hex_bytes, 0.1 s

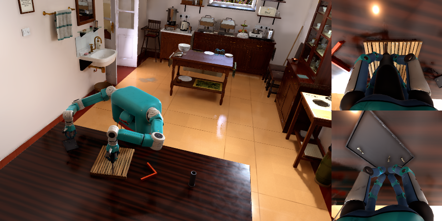R -673 1260 1684, 1 100 -1, -49 1 87, 12, tips 0 -12 123, 13 0 123, 0 13 123, -13 0 123. L -266 1140 1317, -3 100 -1, -76 -4 -64, 22, tips 0 20 123, 19 0 122, 0 -16 121, -15 0 122. Base. Camera 2069, 4 49 87, 100 -8 0

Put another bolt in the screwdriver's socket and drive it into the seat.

800800800800800800E7A800800800800800800800800800800800800801800806800800800F118008008008008008008008008008008007F3800800800
